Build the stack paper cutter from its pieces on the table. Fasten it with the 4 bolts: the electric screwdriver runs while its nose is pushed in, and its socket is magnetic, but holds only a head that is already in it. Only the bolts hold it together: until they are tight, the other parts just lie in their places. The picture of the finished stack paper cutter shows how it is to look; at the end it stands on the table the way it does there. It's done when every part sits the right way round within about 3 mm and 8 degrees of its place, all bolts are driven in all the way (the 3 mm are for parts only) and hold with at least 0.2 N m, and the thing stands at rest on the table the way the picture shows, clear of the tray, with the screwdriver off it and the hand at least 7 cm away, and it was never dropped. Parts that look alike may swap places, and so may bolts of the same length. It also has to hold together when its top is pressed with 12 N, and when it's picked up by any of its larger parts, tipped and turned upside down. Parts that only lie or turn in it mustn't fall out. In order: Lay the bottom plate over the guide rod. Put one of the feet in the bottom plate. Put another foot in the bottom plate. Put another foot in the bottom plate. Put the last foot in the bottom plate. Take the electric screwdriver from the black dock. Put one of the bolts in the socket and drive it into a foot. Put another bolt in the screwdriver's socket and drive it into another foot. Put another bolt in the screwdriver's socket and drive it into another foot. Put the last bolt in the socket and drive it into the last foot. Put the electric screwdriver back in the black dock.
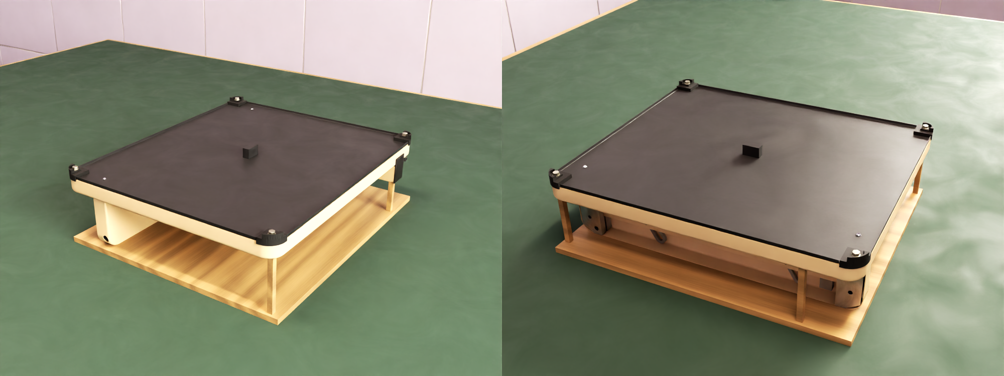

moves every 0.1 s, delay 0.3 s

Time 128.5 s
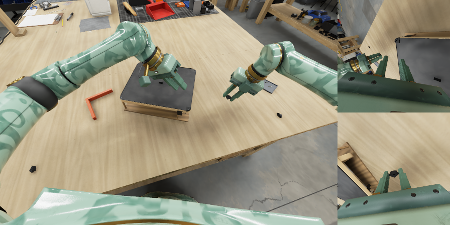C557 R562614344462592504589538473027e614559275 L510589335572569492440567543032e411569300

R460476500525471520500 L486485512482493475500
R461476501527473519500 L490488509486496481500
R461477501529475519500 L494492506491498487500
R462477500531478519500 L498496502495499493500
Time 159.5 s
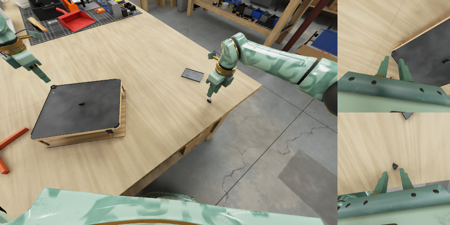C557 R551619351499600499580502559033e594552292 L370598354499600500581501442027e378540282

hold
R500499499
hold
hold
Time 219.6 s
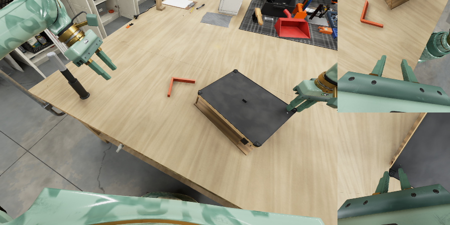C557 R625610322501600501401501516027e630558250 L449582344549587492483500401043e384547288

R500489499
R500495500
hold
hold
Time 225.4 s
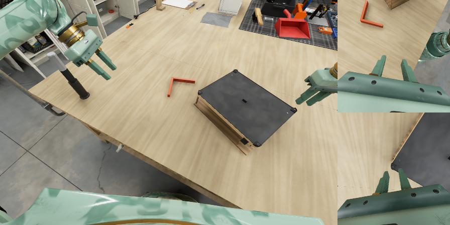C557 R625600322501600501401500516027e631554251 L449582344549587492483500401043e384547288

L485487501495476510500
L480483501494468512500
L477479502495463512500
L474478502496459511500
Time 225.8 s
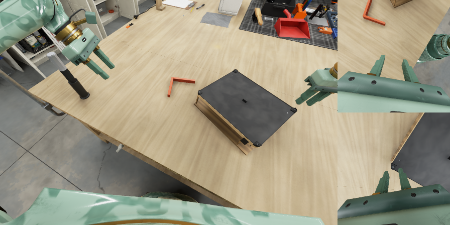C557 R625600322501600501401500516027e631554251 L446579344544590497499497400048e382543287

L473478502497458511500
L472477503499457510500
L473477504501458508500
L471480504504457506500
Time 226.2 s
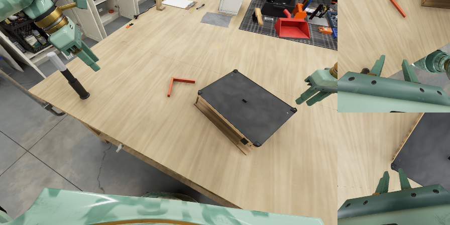C557 R625600322501600501401500516027e631554251 L436571345526596510553495415048e378535283

L470486502506457505500
L468493502508457504500
L466498503510458503500
L465501504512459501500
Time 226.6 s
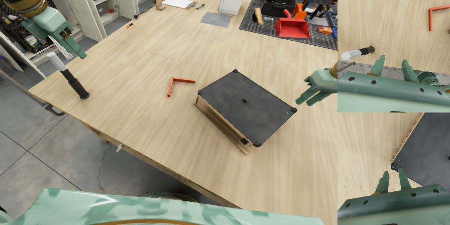C557 R625600322501600501401500516027e631554251 L424563347505597524592504462048e376529279

L465503504514460500500
L470504503513466500500
L476506502512473500500
L483506502508482500500
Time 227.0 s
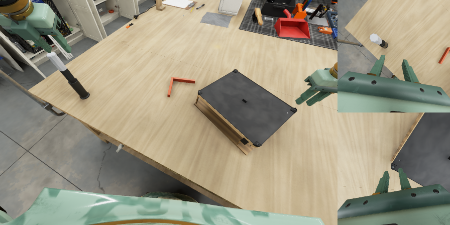C557 R625600322501600501401500516027e631554251 L410562348484592535597508523048e373529274

L489506502504491500500
L495504502502496500500
hold
hold
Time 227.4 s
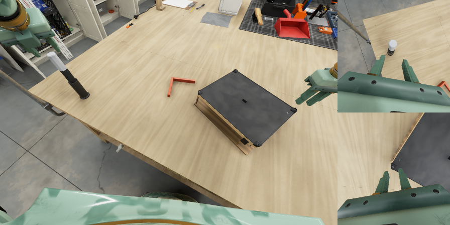C557 R625600322501600501401500516027e631554251 L400564350471587541583502555048e371531272

L500499499
hold
hold
hold
hold
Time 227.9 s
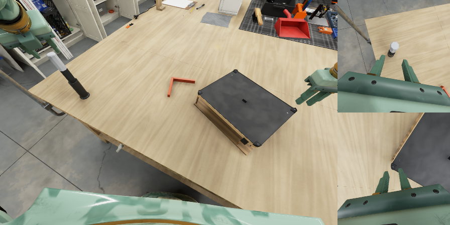C557 R625600322501600501401500516027e631554251 L400565350470586541582501557048e371531272

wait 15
L499501500500499500500
L498504503500497500500
L497509506500493500500
L495515509500489499500e506498510
L493519511500488499500
L491521511500491500500
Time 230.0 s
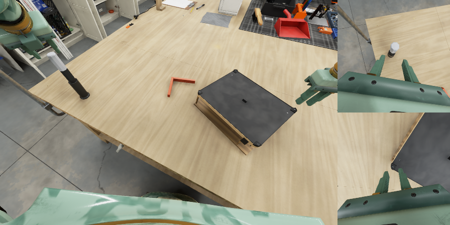C557 R625600322501600501401500516027e631554251 L399567351468586539579501561048e372531273

L491523510500495500500
L490522509
R500499499 L491521508501499500500
L492520507
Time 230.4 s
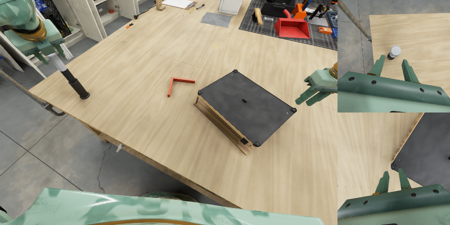C557 R625600322501600501401500516027e631555251 L396576356464587534570501571048e374532277

L492518506
L494513505
L496509503
L498505502
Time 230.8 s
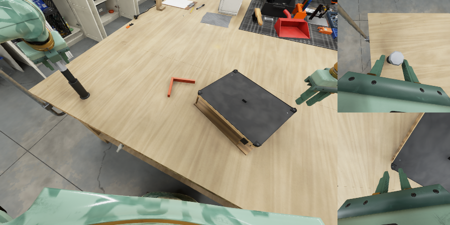C557 R625600322501600501401500516027e631554251 L392585360464587534570501572048e375536278

L498503501
hold
hold
L500499500500500500460
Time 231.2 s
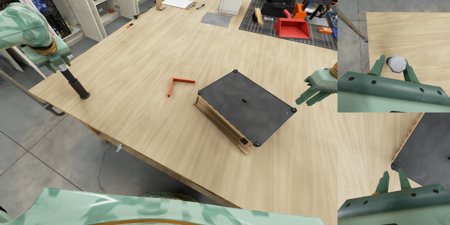C557 R625600322501600501401500516027e631555251 L391588361464587535570501572048e375537279

L500499500500500500460
L500499500500500500461
hold
hold
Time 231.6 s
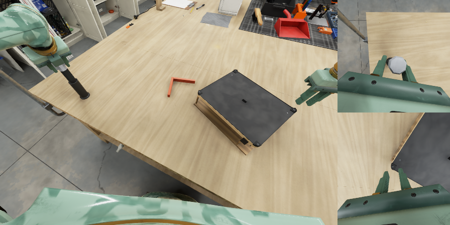C557 R625600322501600501401500516027e631555251 L391588361464587535570501572028e375537279

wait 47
L500496499
L499492499
L500483499
L500474499
L501468500
L501465500
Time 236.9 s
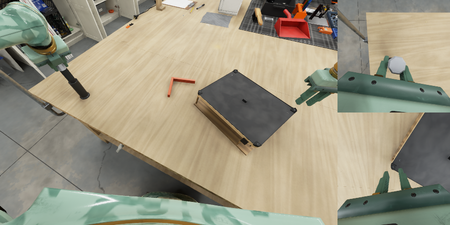C557 R625600322501600501401501516027e631554251 L390587361464587534570501572028e375536278

L501463500
L500463500
L502464499500501500500
L506466498500502500500
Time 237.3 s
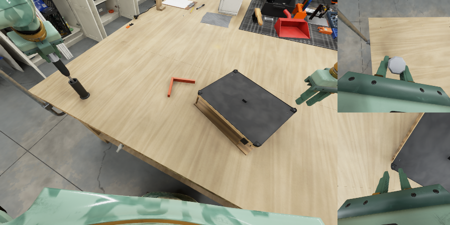C557 R625600322501600501401501516027e631554251 L391574361464587534570501572028e375532279

L515471495501505501500e502487501
L526478492501509501500
L538485489500514500500
L548489487500518500500
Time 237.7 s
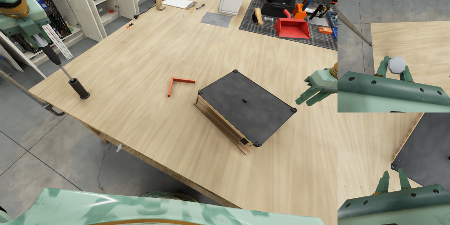C557 R625600322501600501401501516027e631555251 L392559360465587535571501570028e377527279

L554492485500520500500
L556494484500520500500
L557494483499520500500
L559494483499521499500
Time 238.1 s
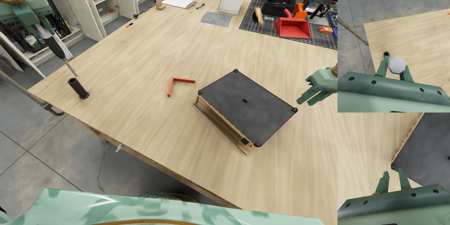C557 R625599321501600501401501516027e631554251 L409553356472586543585501553028e378523280

L558494483500521499500
L556495483500521500500
L554494483500520500500
L555494483500520499500
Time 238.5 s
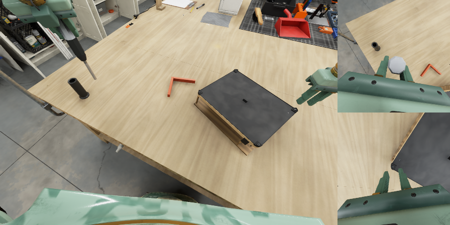C557 R625599321501600501401501516027e631554251 L433551349486587548597501526028e382521285

L555493482500521499500
L556494481500521500500
L556494482500521500500
L556494483500520500500
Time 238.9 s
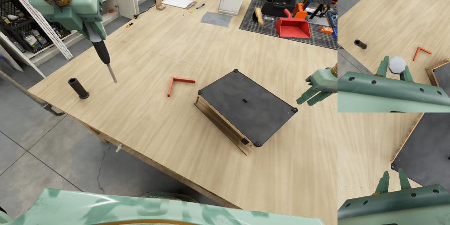C557 R625599321501600501401501516027e631554251 L456549342501587550600501497028e390518291

L548496485500517499500
L539499487500514499500
L525501491500510499500
L514502495
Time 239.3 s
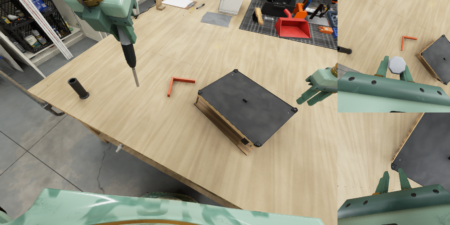C557 R625599321501600501401501516027e631554251 L479546335514587548595502469028e402515299

L505502498500502499500
L501501499500501500500
hold
L500498499
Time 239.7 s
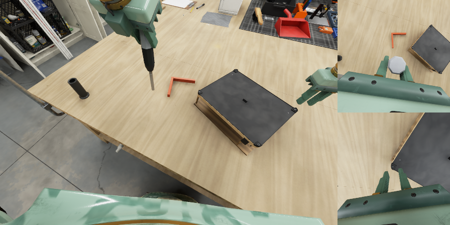C557 R625599321501600501401501516027e631554251 L488547332520587546591501458028e406516301

hold
hold
B500500499
B499496491
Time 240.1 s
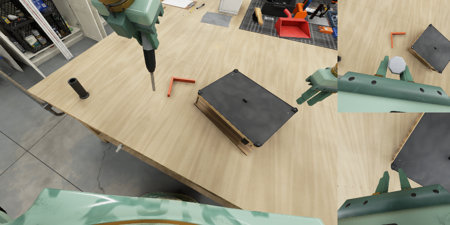C557 R625599321501600501401500516027e631554251 L488548332521587545590501457028e406516302

B499491478
B498485463
B496480450
B495475439
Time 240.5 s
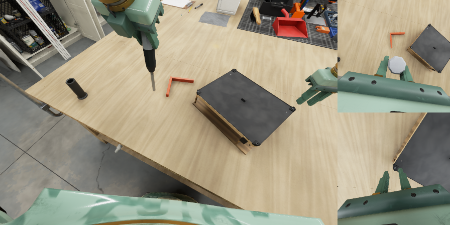C557 R626599321501600501401501516027e632554251 L488548332521587545590501457028e407516301

B495472430
B494470427
B494470425
B494470427
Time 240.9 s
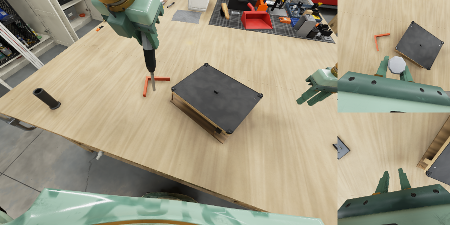C557 R625599321501600501401501516027e631554251 L488548332521587545590501457028e406516302

B495473433
B496476442
B497482455
B498487469
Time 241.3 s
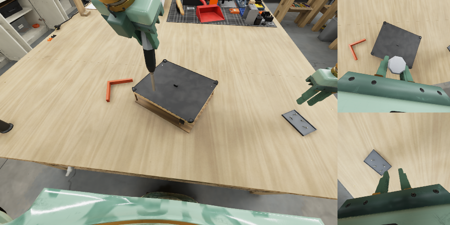C557 R625599321500600501401500516027e631554251 L488548332520587545590501457028e406516302

B499493484
hold
hold
hold
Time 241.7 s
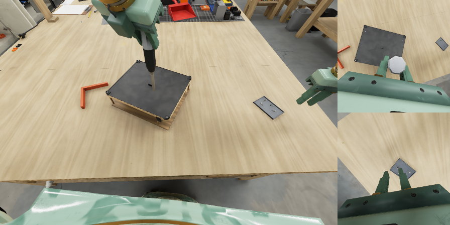C557 R625599321500600501401500516027e631554251 L488548332520587546590501457028e406516302

hold
hold
hold
hold
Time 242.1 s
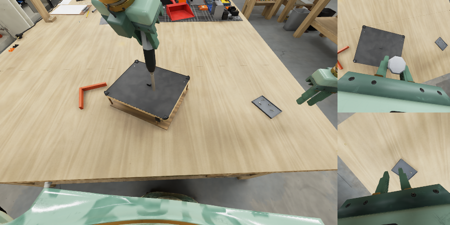C557 R625599321501600501401500516027e631554251 L488548332521587545590501457028e406516302

hold
hold
hold
hold
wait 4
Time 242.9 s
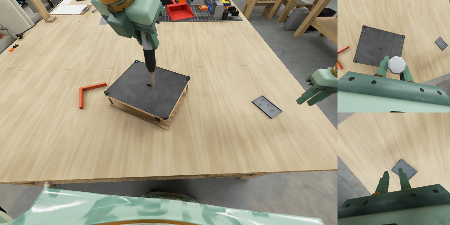C557 R625599321501600501401500516027e631554251 L488548332521587545590501457028e406516302

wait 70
R500500500500499500482
R499502501500495500500
R497505503500489500500
R496509507500480500500
R495513510500473500500
R494516512500466500500
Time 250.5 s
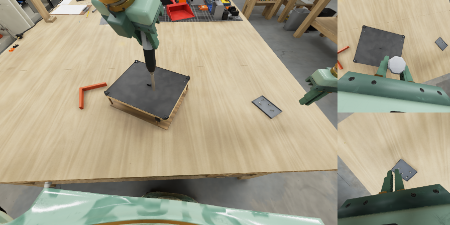C557 R625600322501600501401500511007e631554251 L488548332521587545590501457028e406516302

R493518514501461500500
R493519514501459500500
R493520514500459500500
R494519513500460500500
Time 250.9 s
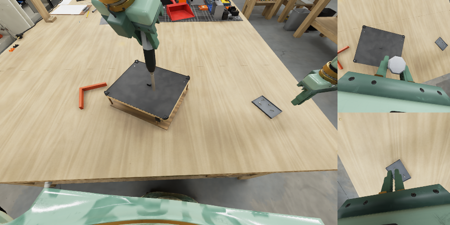C557 R623606326500600500405500469007e628556256 L488548332521587545590501457028e406516302

R494517512501464500500
R495516510501471500500
R497514507501478500500
R498511504501487499500
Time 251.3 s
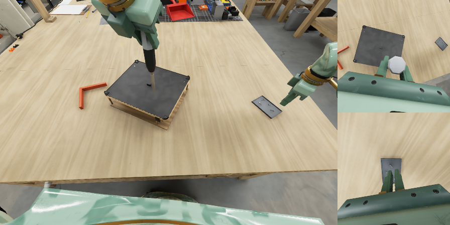C557 R621615333499600500438499421007e625558262 L488548332521587545590501457028e406516301

R499507502500494499500
R500502501500498500500
R500500500
hold
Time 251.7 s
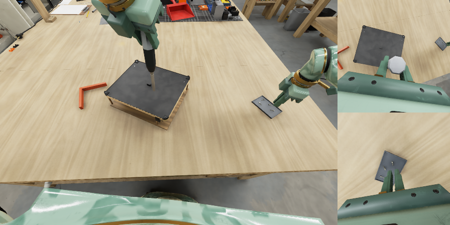C557 R620620336499600501462500407007e623560264 L488548332521587545590501457028e406516301

R500499499
hold
hold
hold
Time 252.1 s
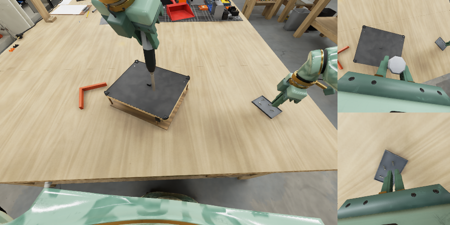C557 R620621336499600500463500407007e623560264 L488548332521587545590501457028e406516302

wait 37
R501503499500501500500
R502508499500503500500
R502514498500504500500
R502518498500505500500
R502516498500504500500
R501511499
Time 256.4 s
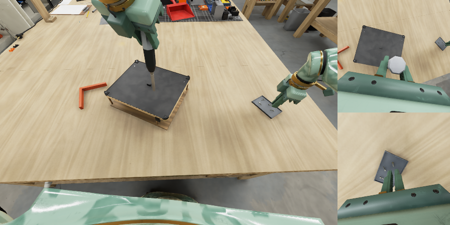C557 R620623336499600500461500408007e622561264 L488548332521587545590501457028e406516302

R501506500501501499500
R500505500
R500503500
R500503500
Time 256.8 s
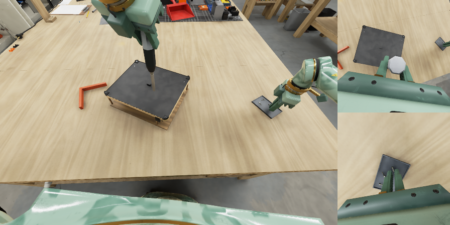C557 R621629336499600500457500410007e621564264 L488548332521587545590501457028e406516302

hold
hold
R500501499500500500493
hold
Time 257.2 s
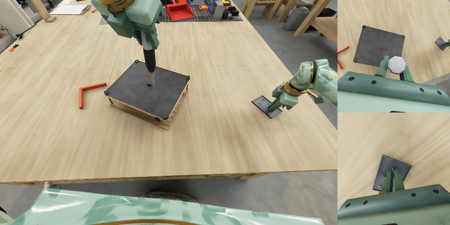C557 R621631336500600501456501410007e621564264 L488548332521587546590501457028e406516302

hold
hold
hold
hold
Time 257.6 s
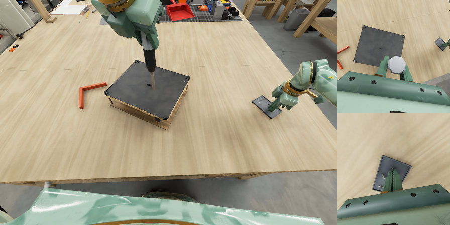C557 R621631336500600501456501410002e621564264 L488548332521587546590501457028e406516302

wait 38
R500500500 L501499500
R499497500 L507501501499501498500
R499491500 L514503504497502496500
R499482499500498501500 L524506507495503493500
R497477499501495502500 L534509510494504490500
R490477498502488503500 L544513512493505487500
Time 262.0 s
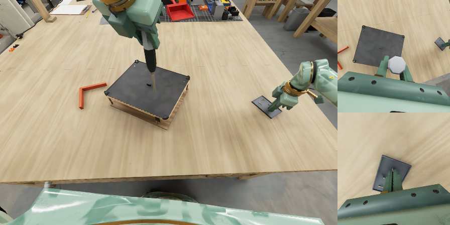C557 R621630336500600501456501410002e621564264 L490548332523587544590499456028e407517303

R483480498504480504500 L550515514492506485500
R475486497507470506500 L551516515491506484500
R469491496510463508500 L549515515492506484500
R465493495513460508500 L545513513493505485500
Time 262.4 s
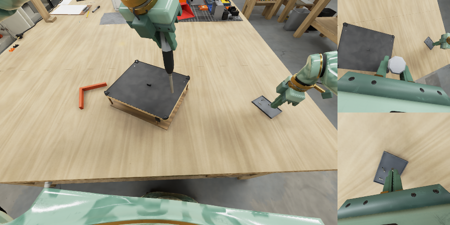C557 R618621336497600503467502405002e624560262 L505553337538586533586481452028e417527309

R465493495514459507500 L538511510495504487500
R465493496516459505500 L527507507496502491500
R465493496518459504500 L517504504498502494500
R466493497520460503500 L508500501499501497500
